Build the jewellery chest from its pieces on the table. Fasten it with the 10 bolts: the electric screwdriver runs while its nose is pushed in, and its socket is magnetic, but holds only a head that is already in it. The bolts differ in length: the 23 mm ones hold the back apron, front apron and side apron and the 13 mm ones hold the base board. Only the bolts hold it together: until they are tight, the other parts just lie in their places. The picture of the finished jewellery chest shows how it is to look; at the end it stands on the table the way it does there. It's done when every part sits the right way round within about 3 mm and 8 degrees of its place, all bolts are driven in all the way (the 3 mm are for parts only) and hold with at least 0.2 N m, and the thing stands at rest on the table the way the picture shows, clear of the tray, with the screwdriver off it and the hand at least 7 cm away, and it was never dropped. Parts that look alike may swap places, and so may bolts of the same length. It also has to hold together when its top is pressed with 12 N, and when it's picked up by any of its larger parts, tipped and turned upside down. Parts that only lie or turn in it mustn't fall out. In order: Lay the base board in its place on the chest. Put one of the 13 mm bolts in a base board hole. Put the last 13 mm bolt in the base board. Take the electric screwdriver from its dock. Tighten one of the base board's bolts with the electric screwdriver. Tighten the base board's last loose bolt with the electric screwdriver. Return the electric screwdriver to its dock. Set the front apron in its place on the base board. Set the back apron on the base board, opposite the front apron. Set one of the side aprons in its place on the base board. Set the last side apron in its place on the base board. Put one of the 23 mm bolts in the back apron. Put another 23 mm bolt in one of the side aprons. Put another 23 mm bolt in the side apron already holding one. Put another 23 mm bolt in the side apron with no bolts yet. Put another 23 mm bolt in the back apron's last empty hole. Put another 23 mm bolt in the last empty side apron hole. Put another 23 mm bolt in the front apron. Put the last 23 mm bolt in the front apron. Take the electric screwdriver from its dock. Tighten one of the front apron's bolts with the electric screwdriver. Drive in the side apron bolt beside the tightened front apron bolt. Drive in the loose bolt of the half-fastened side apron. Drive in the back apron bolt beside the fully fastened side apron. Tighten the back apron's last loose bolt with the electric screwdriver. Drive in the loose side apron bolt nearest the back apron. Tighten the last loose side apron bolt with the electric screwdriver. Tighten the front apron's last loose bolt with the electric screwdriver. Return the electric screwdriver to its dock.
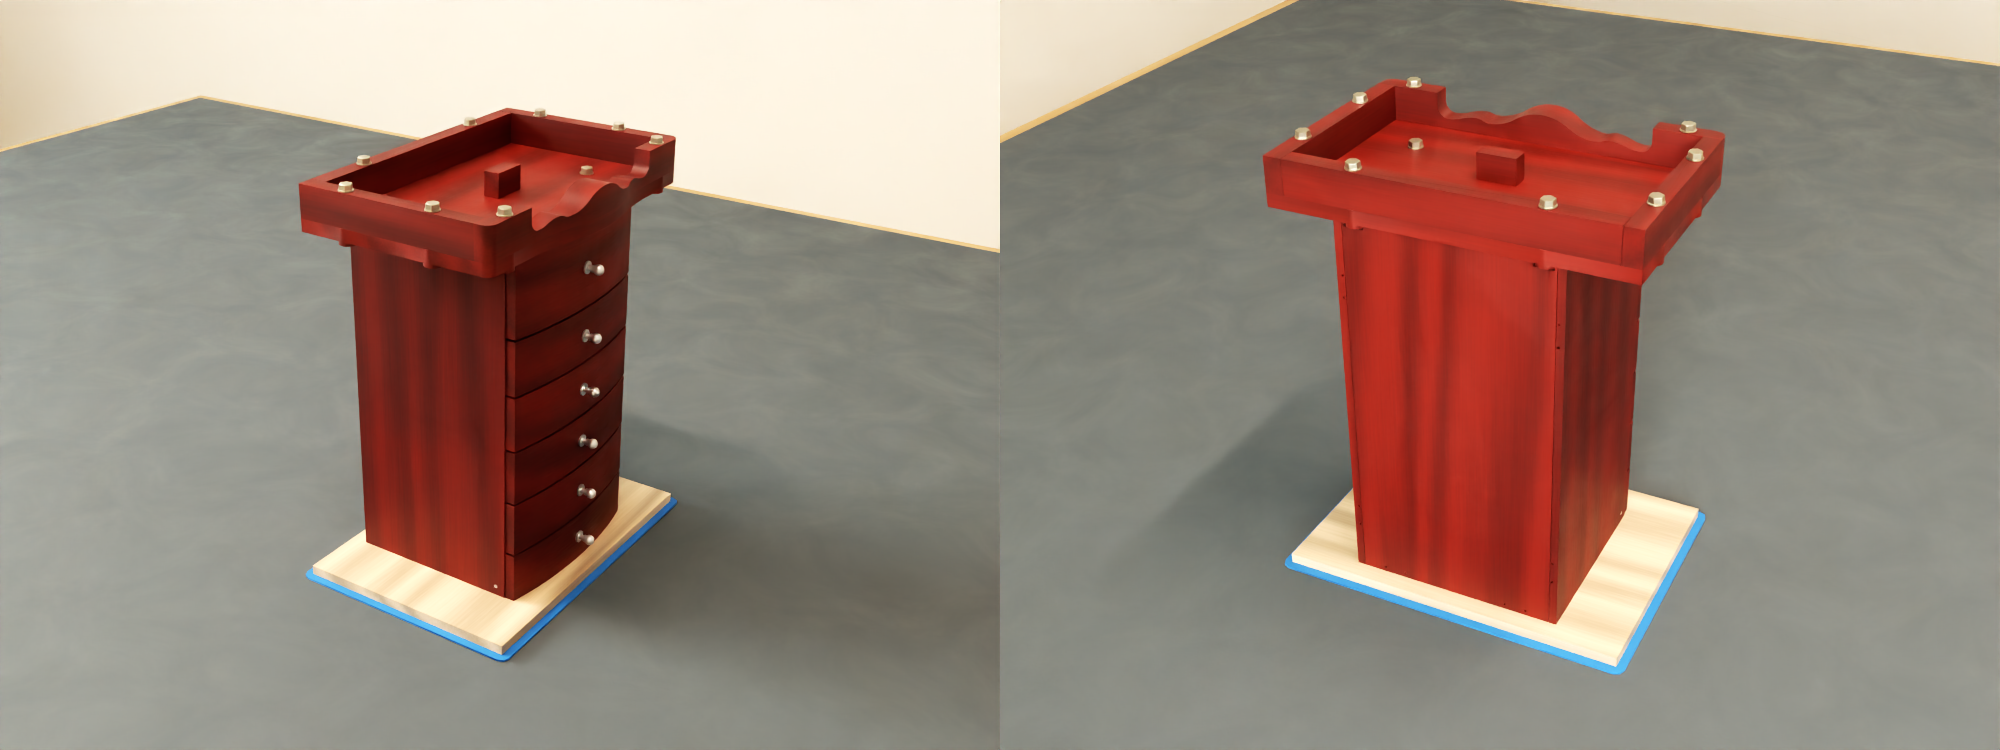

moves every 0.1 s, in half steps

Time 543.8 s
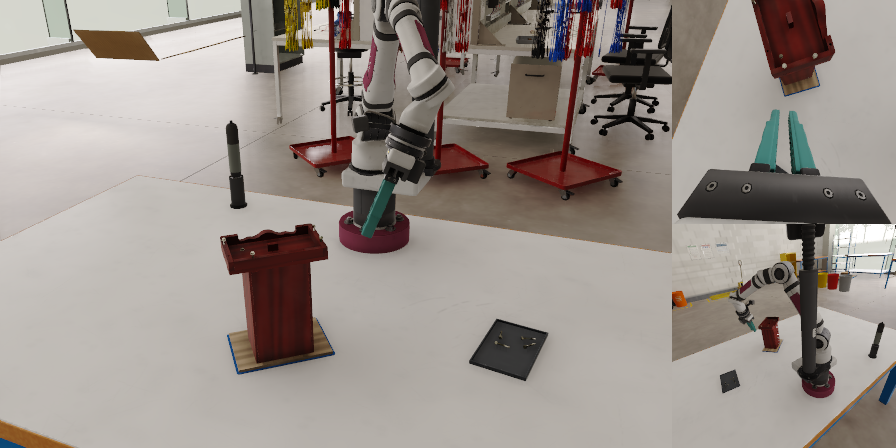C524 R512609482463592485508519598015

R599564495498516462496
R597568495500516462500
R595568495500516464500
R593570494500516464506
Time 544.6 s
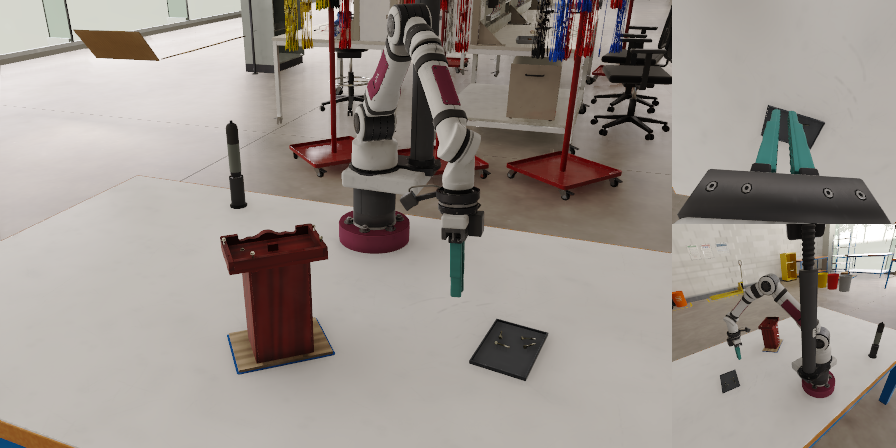C524 R550637480505599489537508592011

R583568491499516470503
R571568494499516476500
R551564496498512482500
R528554497497508490496
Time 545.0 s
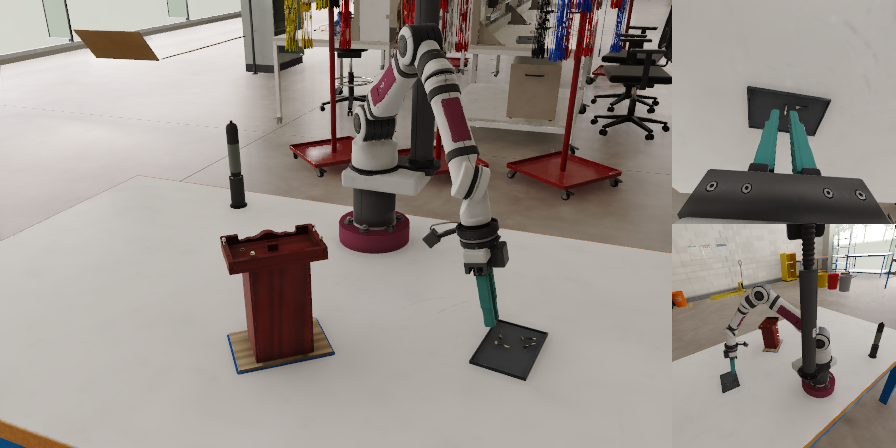C524 R565651479520597488547501588014

R512538497499504494500
R504522498
hold
hold
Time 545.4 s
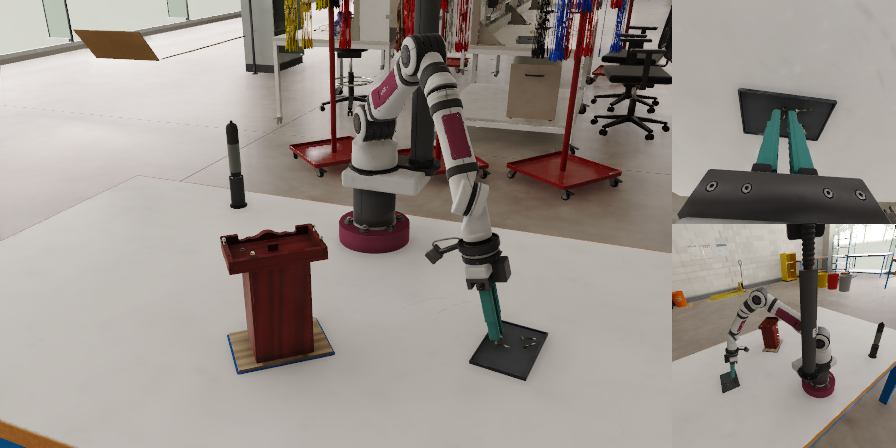C524 R566656478522597487549501587010

hold
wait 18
R500502500
R502506500
R502512500
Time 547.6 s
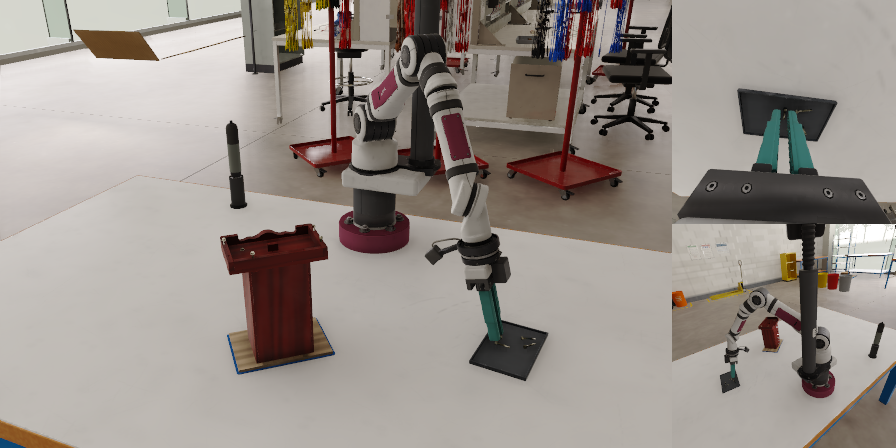C524 R566657478522597487549501587010

R502518500
R502520500
R502514500
R500508500
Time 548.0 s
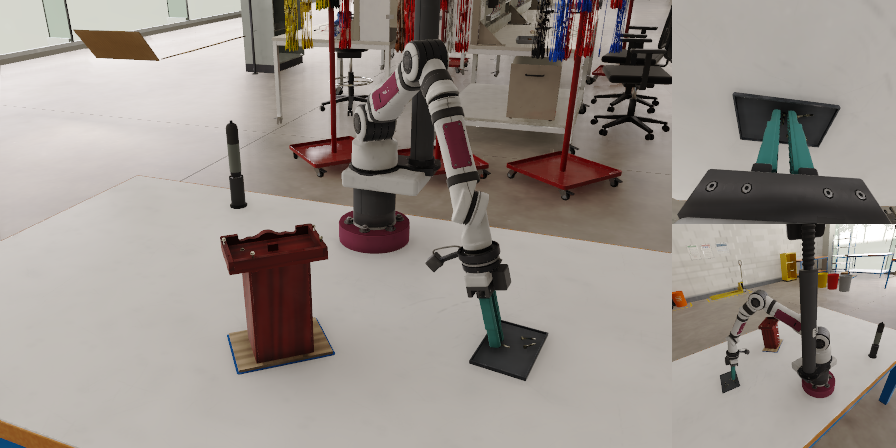C524 R567660478522597487549500587010

R500504500
hold
hold
R500502500500500500490
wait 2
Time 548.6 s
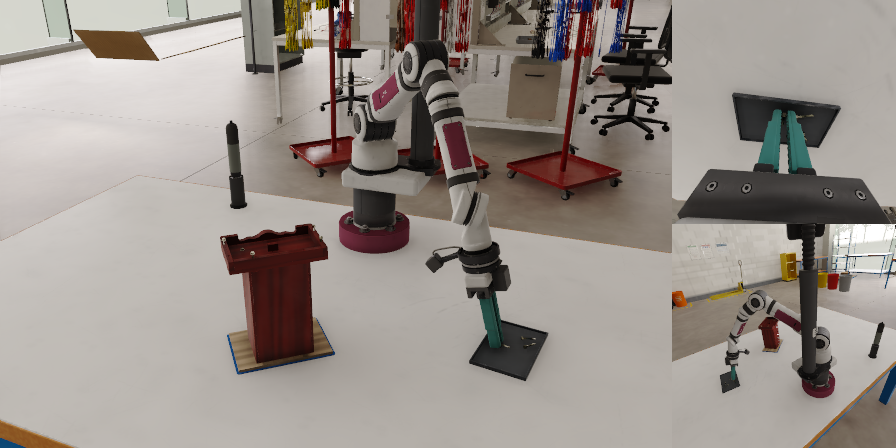C524 R567660478522597487549501587006

hold
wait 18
R500494500
R498484500500500502500
R488464499501498506500
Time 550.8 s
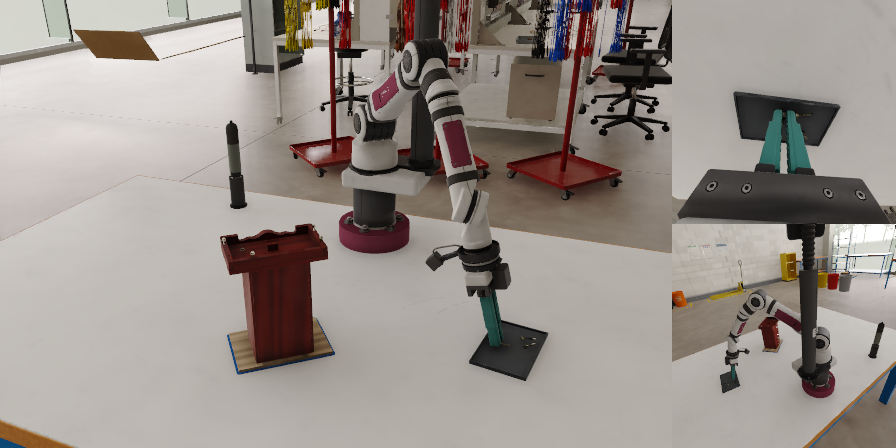C524 R567659478522597487549501587006

R476446497505494511500
R456432495508490519500
R438428493511490529500
R422424491510490537500
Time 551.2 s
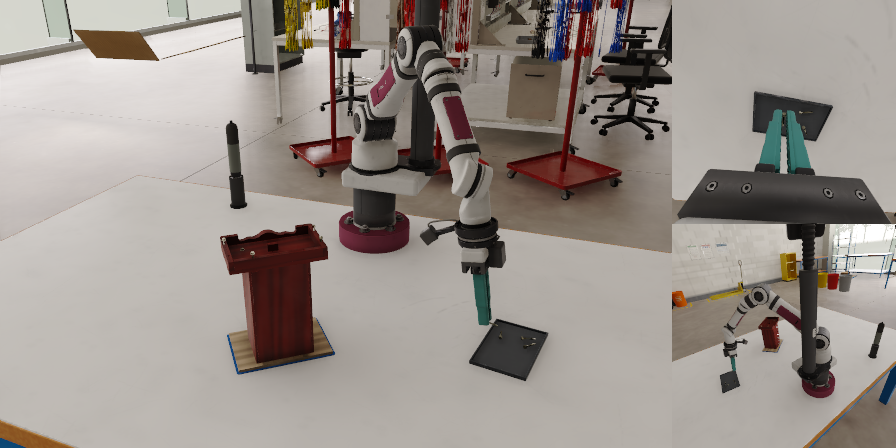C524 R559646477511599492543503590006

R415422490511488544500
R417424491509488545500
R420430493509490543500
R436444495506494535500
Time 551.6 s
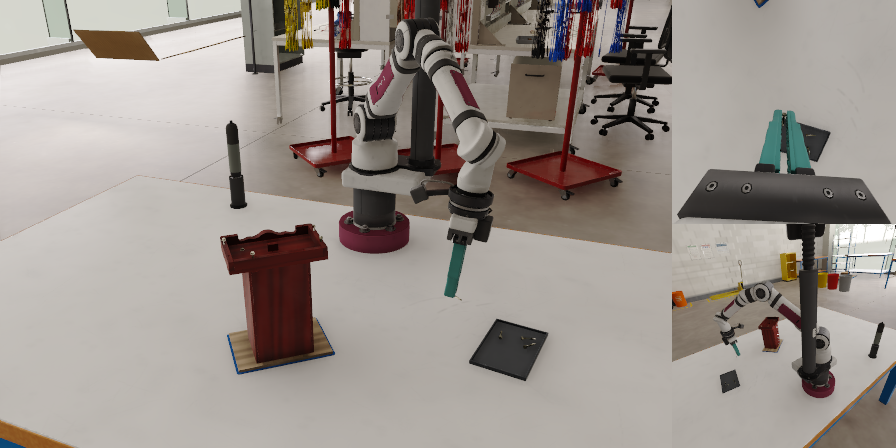C524 R542631476483599498534508594006

R456462495505496525500
R478480498502498514500
hold
hold
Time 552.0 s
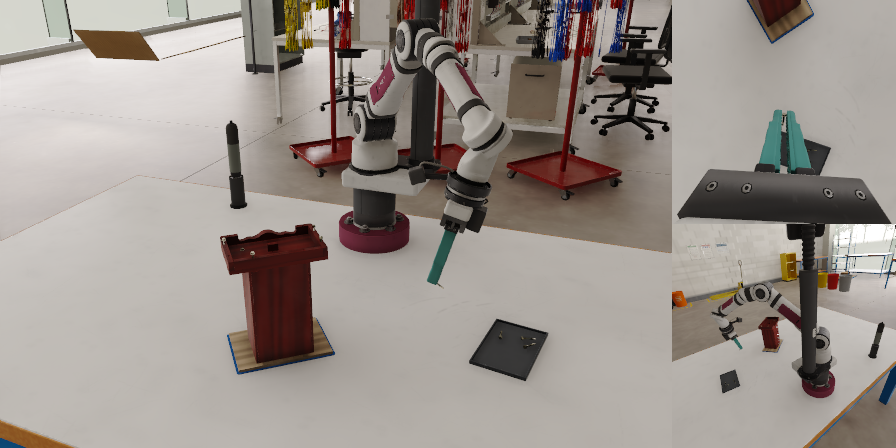C524 R536626475472596499532510594006

hold
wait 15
R494496499502500504500
R482488496503498510500
R464472494504496519500
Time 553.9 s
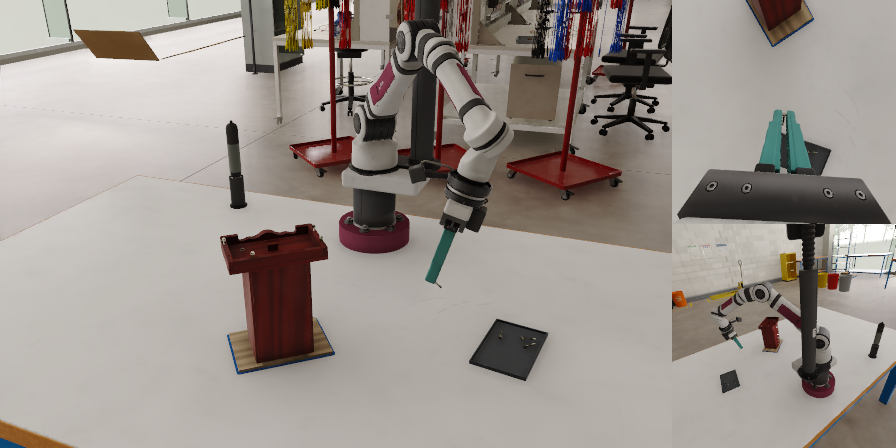C524 R535625475469595500531510594006

R445454492505496531500
R427440490507496541500
R415434488511494549500
R407432490512494552500
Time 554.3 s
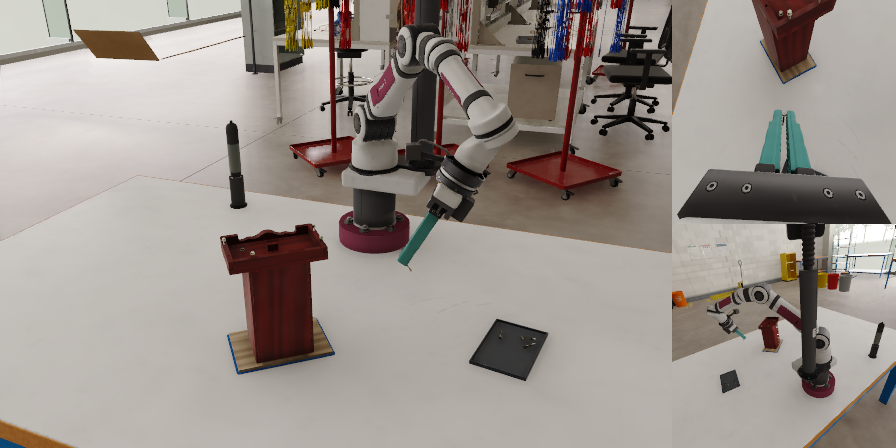C524 R524616473451587502526512596006

R404434491512496554500
R404440495514498554500
R405450501516500552500
R409464506519504546500
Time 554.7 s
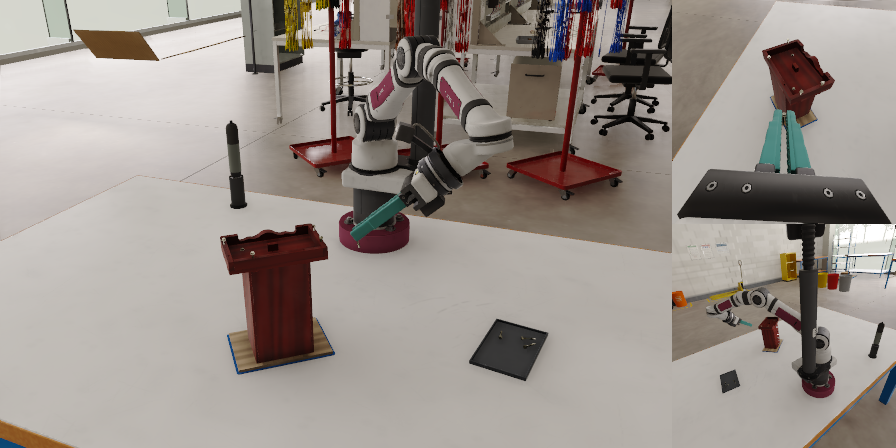C524 R502602472421561509519511598006

R414476511520506540500
R428490512518506534500
R442500512515506526500
R459510509510504517500
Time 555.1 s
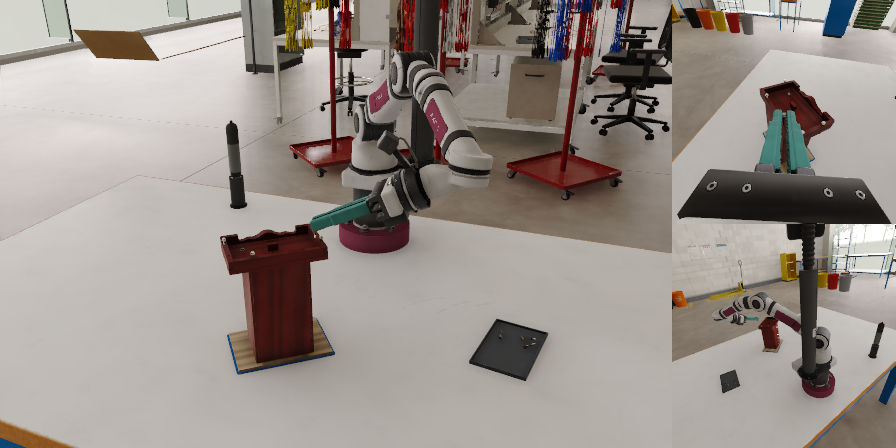C524 R488599473410541518521504598006

R475520505507502509500
R490522503
R498516502
R500510500
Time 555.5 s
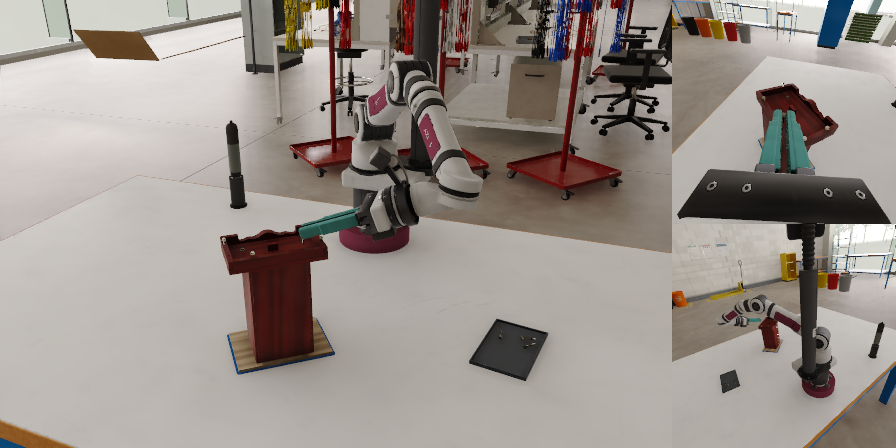C524 R484603475408535521523502597006

hold
hold
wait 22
R498502500
R498504500
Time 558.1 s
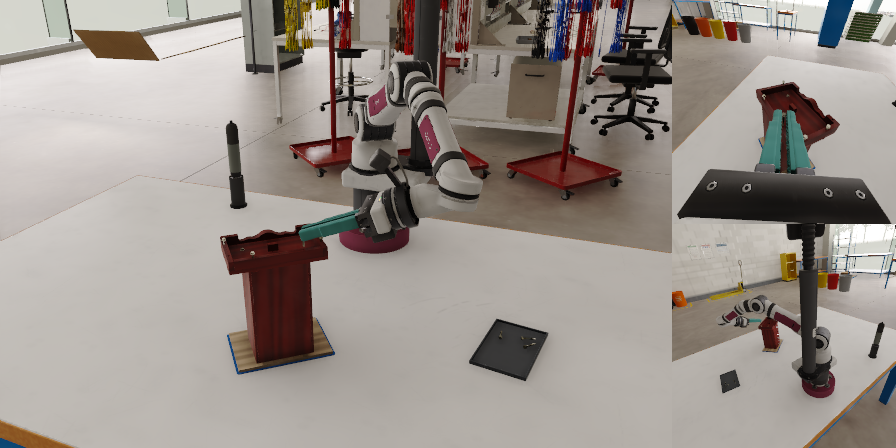C524 R484603474409535521523502597006

R500508500
R500510500
R500508500
R500506500
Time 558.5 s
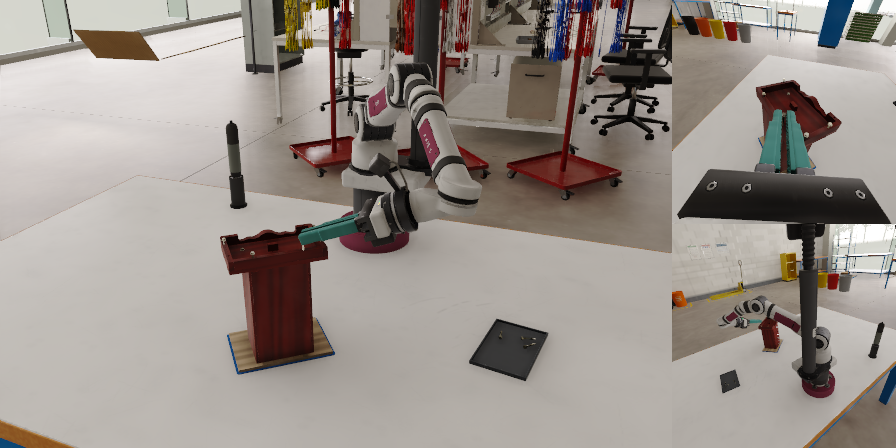C524 R484605474409535521523501597006

hold
hold
hold
hold
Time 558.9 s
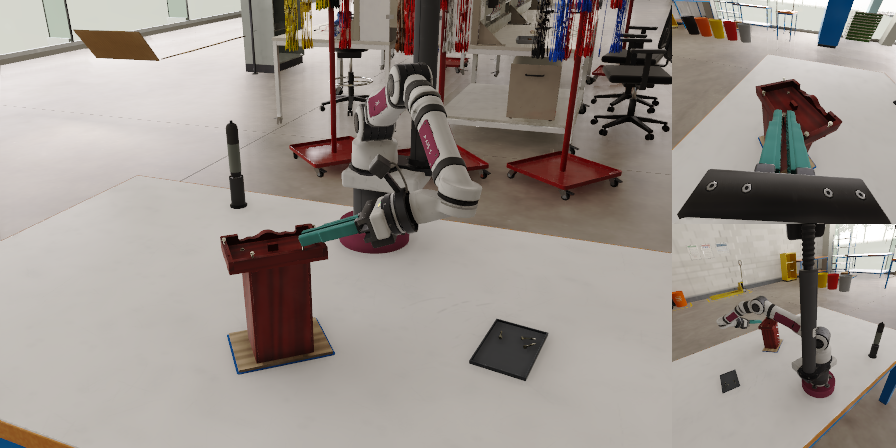C524 R484606474409535521523502597006

hold
hold
hold
hold
R500504500
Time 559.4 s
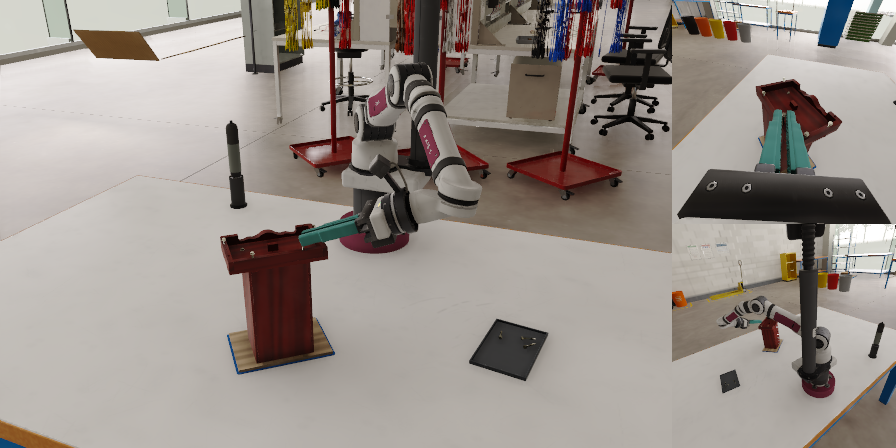C524 R484606474409535521523502597006

R500508500
R500510500
R500510500500500500515
R500508500500500500506
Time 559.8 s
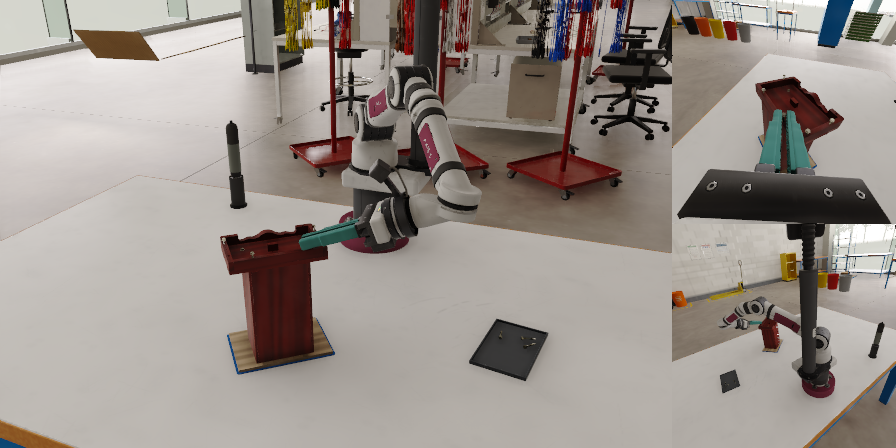C524 R484608474409535521523502597006

hold
hold
hold
R502496498
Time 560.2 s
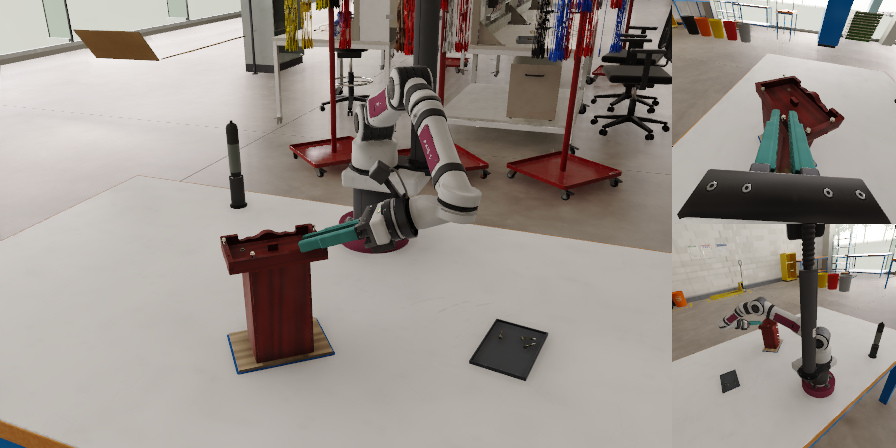C524 R484608474409535521523502597012

R506490499
R510484499
R510478499
R506476499
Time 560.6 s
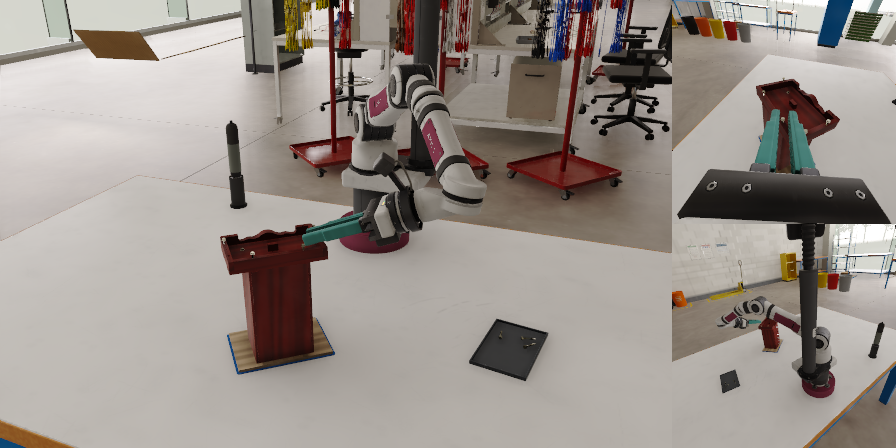C524 R486604474409535521523502597012

R502476498
R500484498
R500492500
hold
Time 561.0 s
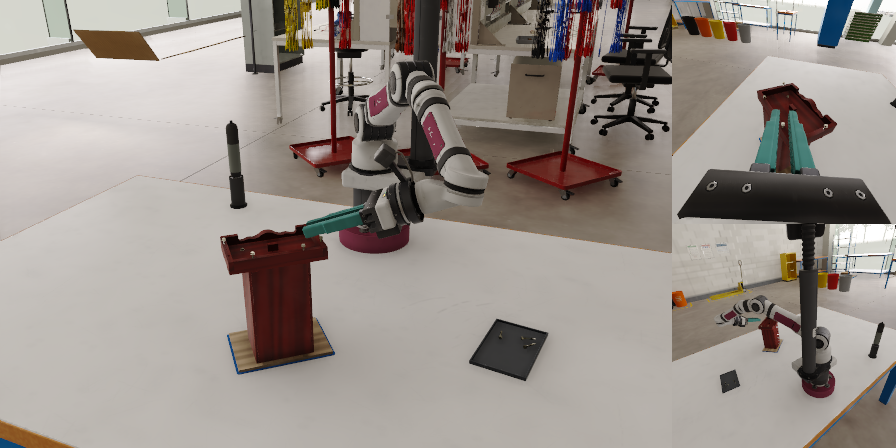C524 R486601474409535521523502597012

hold
hold
hold
hold
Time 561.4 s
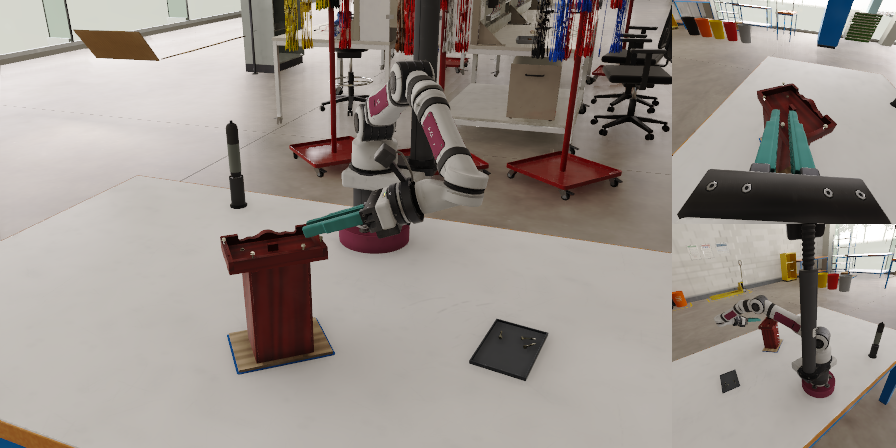C524 R486601474409535521523502597012

hold
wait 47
R504496500
R508490499502500496500
R526490499505494489500
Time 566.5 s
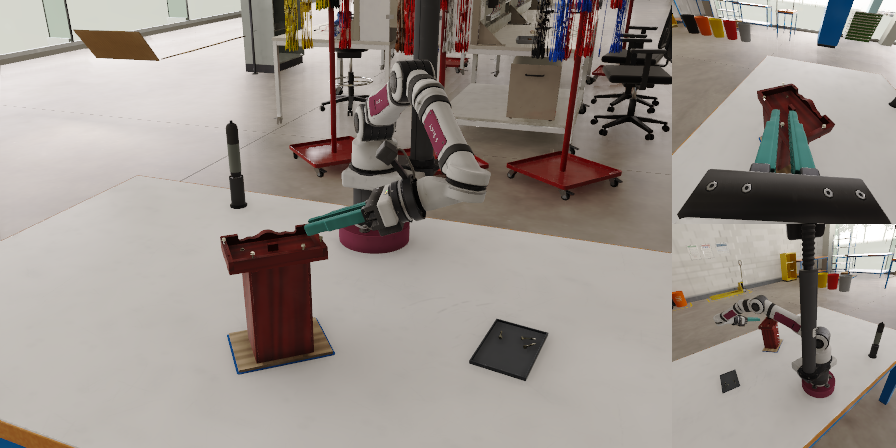C524 R487600474409536521522500597012

R549496497508488479500
R573512498512484467500
R591530498513482457500
R601546499512482449500
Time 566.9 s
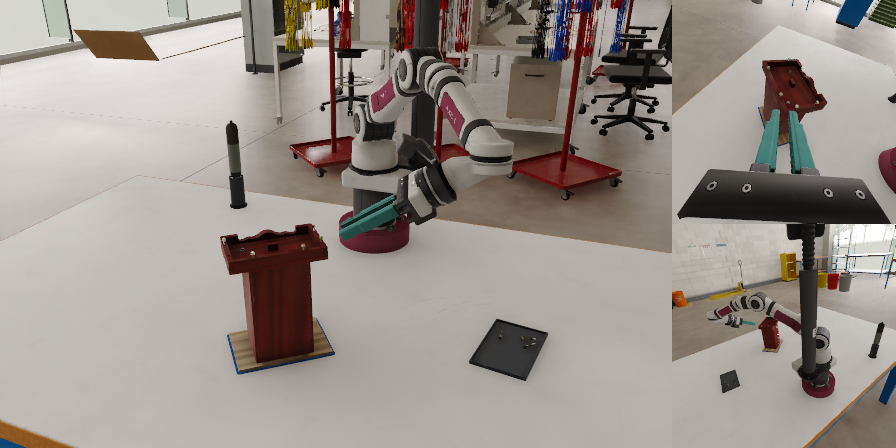C524 R503604474418556514509488599012

R605554500510482445500
R605558498510482443500
R603560497510484443500
R603560499510484445500
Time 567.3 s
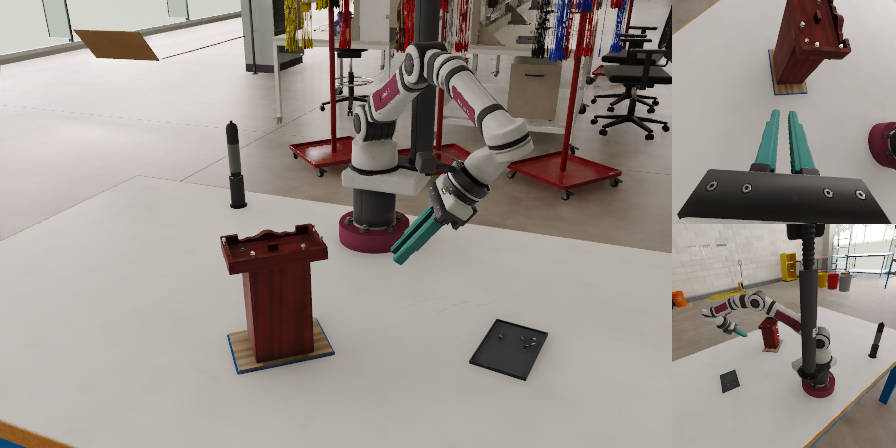C524 R523615474443581511491480598012

R602562501510484445503
R600564501508484445500
R600564501508486445500
R602564503508486445496
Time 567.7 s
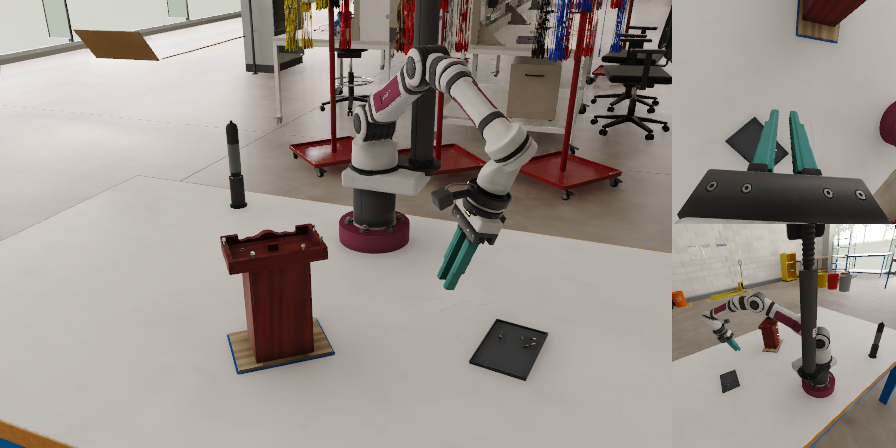C524 R544628474474596513473480594015

R602562503506486446495
R600560503504486446500
R600560503504486446500
R599560501504488448500
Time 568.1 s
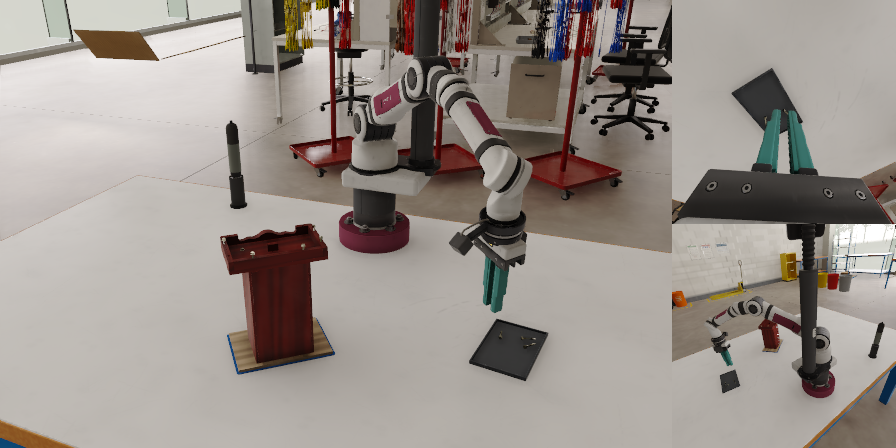C524 R564641475508598516457488590010

R592560502502490450500
R574558502501492458500
R550556500499494470500
R527546497498498484500
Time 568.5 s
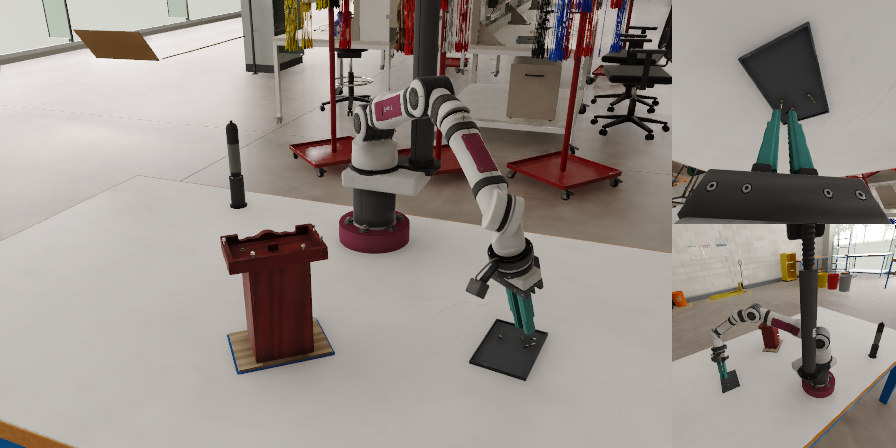C524 R578652476530593519450498587010

R510534497497500492500
R502518498
R500508500
hold
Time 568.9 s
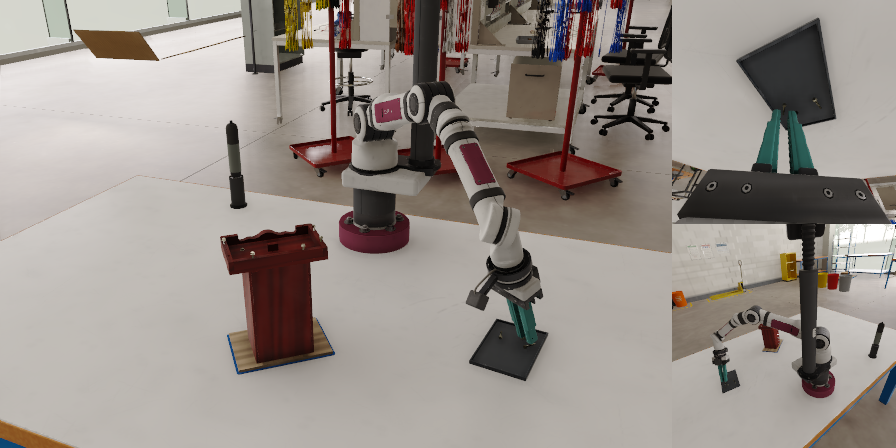C524 R578656476532593518451501587010

hold
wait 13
R500506500
R500512500
R500518500
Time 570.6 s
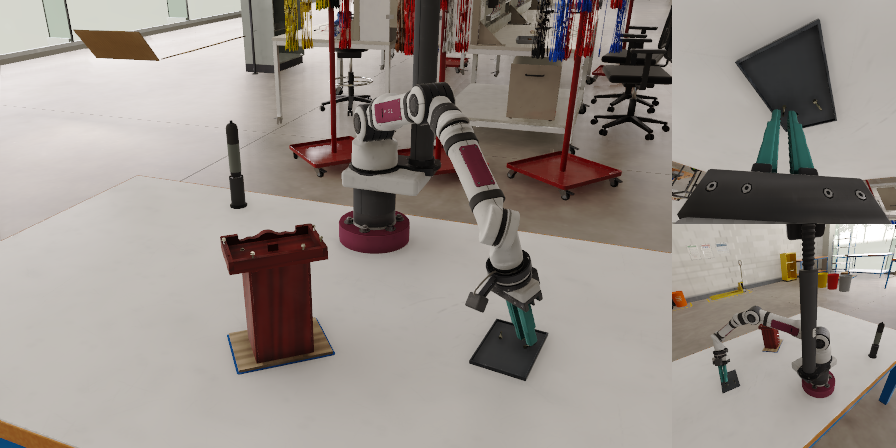C524 R578657475532593518451501587010

R500520500
R500518500
R500512500
R500506500
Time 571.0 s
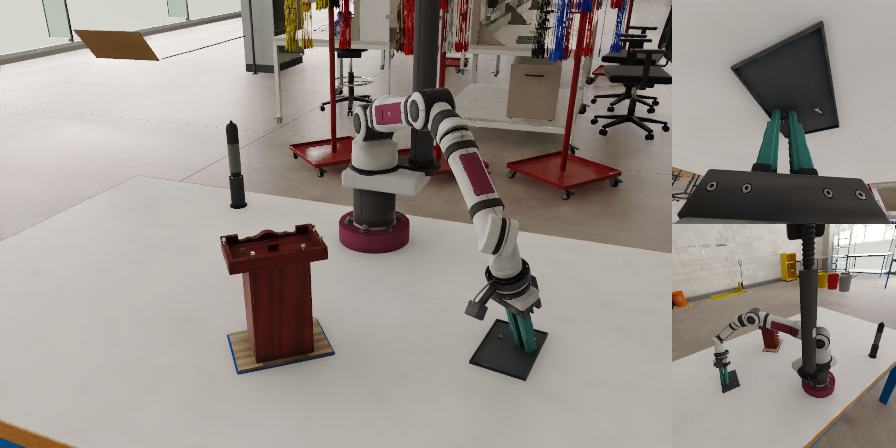C524 R578660475532593518451501587010

hold
R500504500500500500490
hold
hold
hold
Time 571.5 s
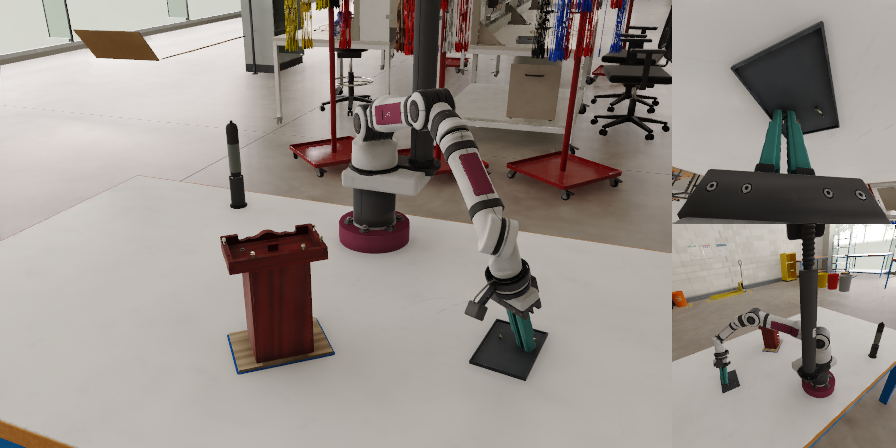C524 R578660475533593518451500587006

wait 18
R500498500
R498488500
R488472497500500504500
R475456493499502508500
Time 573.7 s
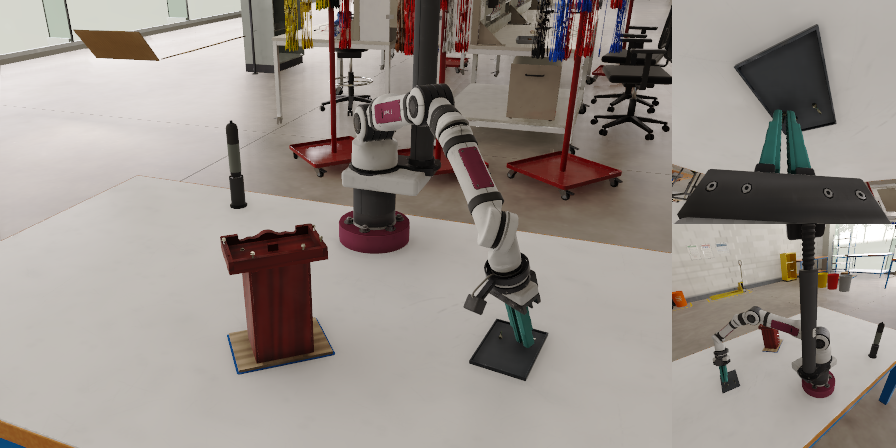C524 R577656475531593517451500587006

R455446489496504516500
R433442484493506525500
R416442481492508531500
R410442480492508535500
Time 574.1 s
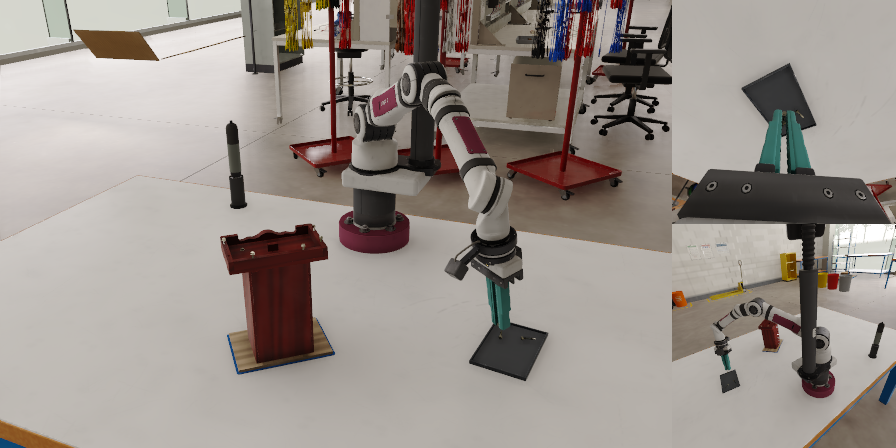C524 R563645471516598511456497590006

R406442479490510537500
R404444479490510537500
R407444482490510535500
R413446482488510533500
